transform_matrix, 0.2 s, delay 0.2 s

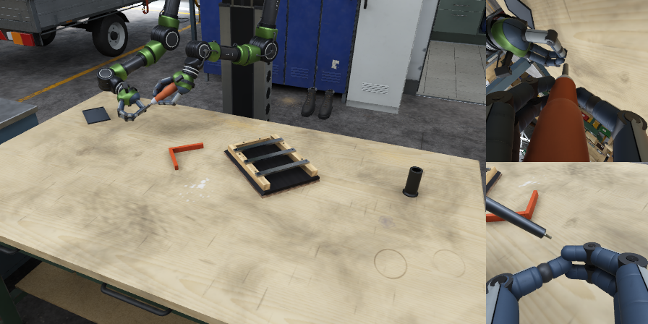R 618 -183 78, 65 61 -46, 69 -73 1, 0, tips 0 -4 128, 12 3 130, -12 4 130. L 576 -76 164, 39 -73 -55, 44 68 -58, 19, tips 0 16 144, 12 -22 146, -12 -18 146. Base. Camera 1759 776 764, -78 -33 -53, -39 92 0
right matrix: 0.327 0.688 0.648 0.618 0.320 -0.726 0.609 -0.183 0.889 0.008 -0.458 0.078; gripper: 0.000; thumb: 0.000 -0.004 0.128; index: 0.012 0.003 0.130; middle: -0.012 0.004 0.130
left matrix: -0.805 0.444 0.393 0.576 0.017 0.680 -0.733 -0.076 -0.592 -0.584 -0.555 0.164; gripper: 0.019; thumb: 0.000 0.016 0.144; index: 0.012 -0.022 0.146; middle: -0.012 -0.018 0.146
base: 0.000 0.000 0.000

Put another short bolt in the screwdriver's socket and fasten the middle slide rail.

right matrix: 0.187 0.791 0.582 0.625 0.557 -0.573 0.600 -0.226 0.809 0.212 -0.548 0.083; thumb: 0.000 -0.010 0.129; index: 0.012 0.009 0.131; middle: -0.012 0.009 0.131
left matrix: -0.829 0.408 0.382 0.576 0.034 0.719 -0.694 -0.030 -0.558 -0.563 -0.610 0.181; gripper: 0.004; thumb: 0.000 -0.004 0.135; index: 0.012 -0.003 0.140; middle: -0.012 -0.003 0.140
